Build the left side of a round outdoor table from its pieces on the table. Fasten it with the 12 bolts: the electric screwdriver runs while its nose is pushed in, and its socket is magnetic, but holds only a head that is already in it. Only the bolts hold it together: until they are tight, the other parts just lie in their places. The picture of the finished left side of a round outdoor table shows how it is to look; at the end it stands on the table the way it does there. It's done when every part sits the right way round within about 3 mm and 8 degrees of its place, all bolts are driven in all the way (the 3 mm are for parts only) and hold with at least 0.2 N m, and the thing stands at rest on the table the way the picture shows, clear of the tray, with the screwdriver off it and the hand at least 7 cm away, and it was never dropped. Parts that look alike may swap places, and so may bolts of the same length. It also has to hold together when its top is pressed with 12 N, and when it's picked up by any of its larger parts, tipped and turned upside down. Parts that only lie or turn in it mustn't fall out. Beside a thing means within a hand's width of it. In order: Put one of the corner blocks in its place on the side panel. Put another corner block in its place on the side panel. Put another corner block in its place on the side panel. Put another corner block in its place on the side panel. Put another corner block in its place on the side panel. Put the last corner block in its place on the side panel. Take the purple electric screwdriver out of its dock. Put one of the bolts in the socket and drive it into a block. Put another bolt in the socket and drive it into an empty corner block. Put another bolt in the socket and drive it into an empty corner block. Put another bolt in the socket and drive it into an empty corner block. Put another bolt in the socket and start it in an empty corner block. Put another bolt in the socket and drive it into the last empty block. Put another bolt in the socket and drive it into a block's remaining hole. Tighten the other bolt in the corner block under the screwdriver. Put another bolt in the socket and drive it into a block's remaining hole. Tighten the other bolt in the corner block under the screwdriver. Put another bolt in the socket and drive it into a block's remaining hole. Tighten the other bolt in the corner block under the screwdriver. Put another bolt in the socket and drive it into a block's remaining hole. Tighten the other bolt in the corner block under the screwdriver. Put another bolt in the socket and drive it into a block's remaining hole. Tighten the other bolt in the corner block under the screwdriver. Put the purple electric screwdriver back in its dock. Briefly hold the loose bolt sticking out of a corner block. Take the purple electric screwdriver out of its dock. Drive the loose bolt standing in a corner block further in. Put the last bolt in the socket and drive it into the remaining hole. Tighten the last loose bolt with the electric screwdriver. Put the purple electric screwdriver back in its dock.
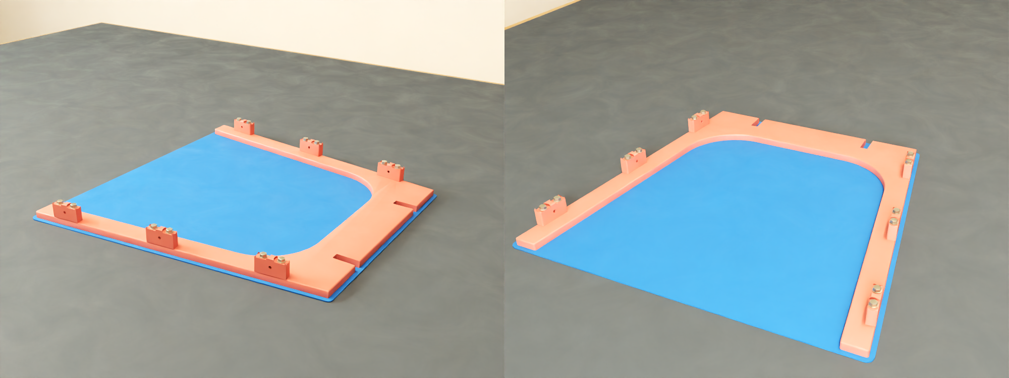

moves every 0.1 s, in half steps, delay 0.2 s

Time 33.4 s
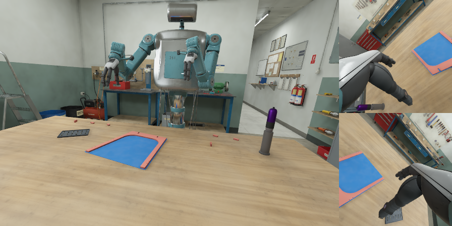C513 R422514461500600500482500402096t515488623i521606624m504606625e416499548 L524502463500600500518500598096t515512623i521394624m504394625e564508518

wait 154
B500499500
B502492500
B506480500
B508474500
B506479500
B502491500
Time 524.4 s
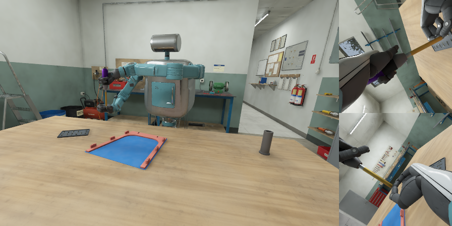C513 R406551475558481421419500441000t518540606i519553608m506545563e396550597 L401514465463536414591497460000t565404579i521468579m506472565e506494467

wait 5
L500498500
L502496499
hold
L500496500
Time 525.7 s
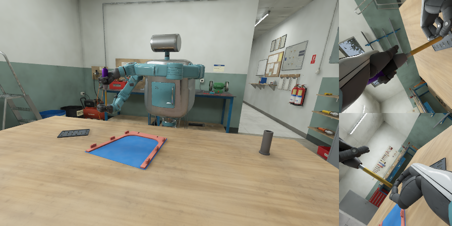C513 R406551475558481421419500441000t518540606i519553608m506545563e396550597 L401514465463536414591498460000t565404579i521468579m506472565e506494467

hold
hold
hold
hold
Rt499504498
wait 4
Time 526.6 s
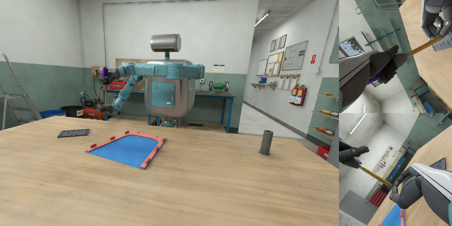C513 R406551475558481421419500441000t517540606i519553608m506545563e396550597 L401513465463536414591498460000t565404579i521468579m506472565e506494467

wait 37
R500502500t500502499i501497498
R501502502t500501500i500499500
Rt500499500i500501500
Rt500498500i500502500
Rt500497500i500503500 L500498500
Rt500496500i500503500
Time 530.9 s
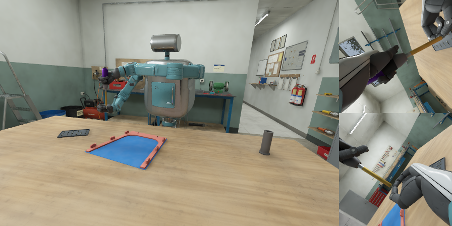C513 R407551475558481421419500441000t517540606i519553608m506545563e396550598 L401513465463536414591498460000t565404579i521468579m506472565e506494467

Rt500494500i499507499m500499503
Ri499506500m500499507 L501498502500500500500
Ri499504500m500499508
Rm500500506
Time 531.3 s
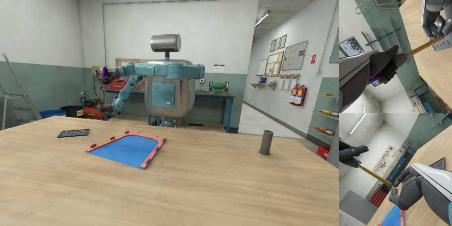C513 R407551475558481421419500441002t517535606i519559607m506544564e396550598 L401513465463536414592498460000t565404579i521468579m506472565e506494467

Rm500500505
Rm500500502 L498498501
Rm500500502 L500492500
R500502500 L500486500
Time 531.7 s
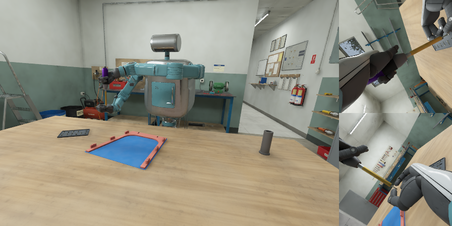C513 R407551475558481421419500441005t517533606i518562608m506543572e396550598 L401513465463536414592498460000t565404579i521468579m506472565e506494467

R499502503 L502484495
R494502507 L507488486
R487506515 L514500472
R479510522503500501500 L520520456502502499500
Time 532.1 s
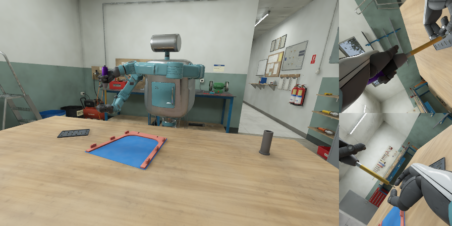C513 R406551476558481421419500441005t517533606i518562608m506543573e395549598 L401511464463536414591497460000t565404579i521468579m506472565e507492467

R473514527506500504500t500504500i500496500 L523538444
R471516528511502506500t500502499i500498499 L526550436502502499500
R470518522517504510500t501504498i501496498m500500498 L529560432
R474518510524504514500t501505498i501495498m500500497 L529562432502502499500
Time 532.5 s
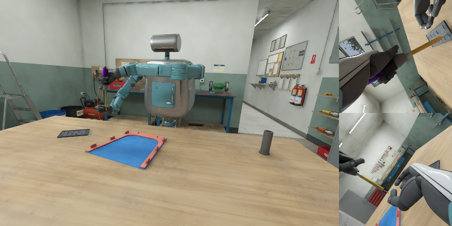C513 R401554481558485420419501441002t517534606i518560608m506543573e391544603 L405516454462536415591497459000t565404579i521468579m506472565e515497462

R478516499529504516500m500500497 L526558436
R480516494530504517500m500500497 L522550442e529520492
R482516493530504519500t500502499i500498499m500500497 L519542454501502497500
R480516494532506519500t500502500m500500497 L514528468
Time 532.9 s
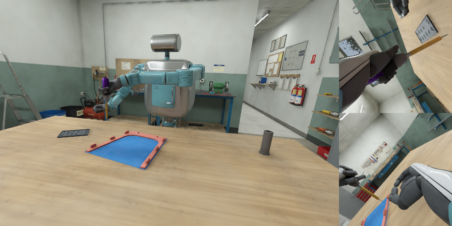C513 R396558482557506418418503444000t518539604i519555606m506543570e399549606 L411529440462537415591497458000t565404579i521468579m506472565e523504460

R479518492534508518500t499497502i499502502m500500502 L509518481
R479520492534506518500 L505508491
R480520489533506520500
R482516488533506520500t500498501i500501501m500500502
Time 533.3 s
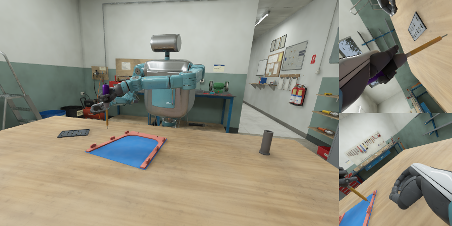C513 R391563480551532420415504448000t518539605i519555607m506543569e411558599 L414535434461537416590497457000t565404579i521468579m506472565e525505459

R482516488532506519500m500500502
R482516488532506519500m500500502
R481516487532506519500m500500502
R481516487532504519500
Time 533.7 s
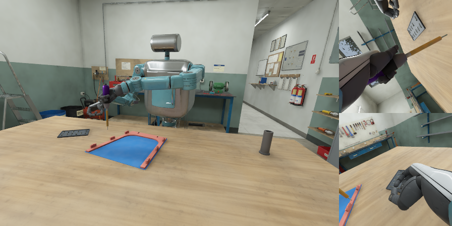C513 R387568479541557429412504453000t518537606i519557608m506543572e410560591 L414535434461537416590497457000t565404579i521468579m506472565e525505459

R482516488532504519500m500501502
R482514488532506519500
R483514486532506519500
R482516484532504519500
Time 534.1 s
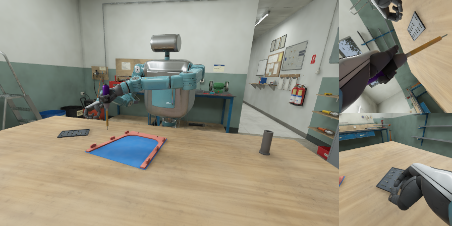C513 R382573477529578444410503457000t518536606i519557608m506543574e405559581 L414535434461537416590497457000t565404579i521468579m506472565e525505459

R483518486531504517500
R486518489529504516500
R490518491522504514500
R493514494515502509500
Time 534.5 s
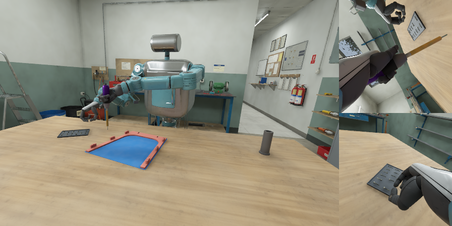C513 R378577474517591463408501461000t518536606i519557608m506544574e402557570 L414535434461537416590497457000t565404579i521468579m506472565e525505459

R496508495509502505500
R497504499
hold
hold
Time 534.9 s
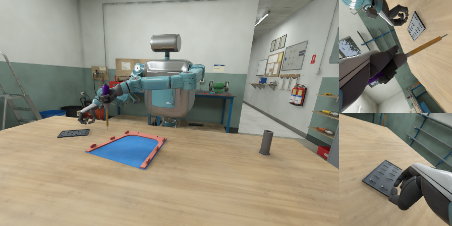C513 R376580473510596472407499462000t518536606i519557608m506544574e402556566 L414535434461537416590497457000t565404579i521468579m506472565e525505459

hold
hold
hold
hold
hold
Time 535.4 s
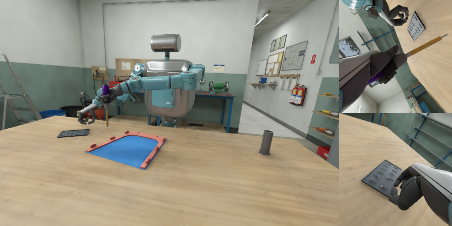C513 R376580474510596472407499462000t518536606i519557608m506544574e402556566 L414535434461537416590497457000t565404579i521468579m506472565e525505459

hold
hold
hold
hold
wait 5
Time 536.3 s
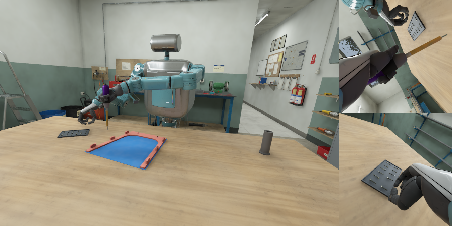C513 R376580474510596472407499462000t518536606i519557608m506544574e402556566 L414535434461537416590497457000t565404579i521468579m506472565e525505459

hold
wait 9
L504500498
L510502493
L518506486
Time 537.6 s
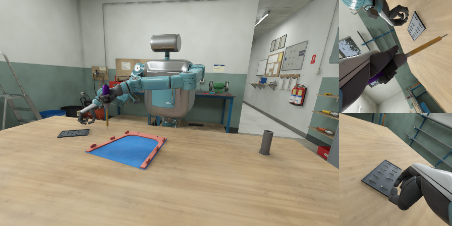C513 R376580474510596472407499462000t518536606i519557608m506544574e402556566 L414535434461537416590497457000t565404579i521468579m506472565e525505459

L523508479
L527512473
L525516473
L521516478
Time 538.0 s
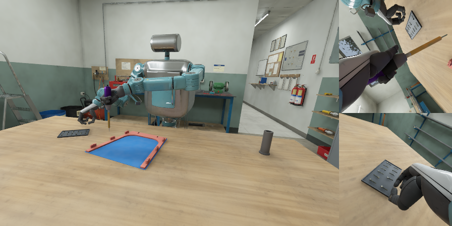C513 R376580474510596472407499462000t518536606i519557608m506544574e402556566 L419537429461537416590497457000t565404579i521468579m506472565e530506458

L511514486
R500500500 L507508490
L503504497
hold
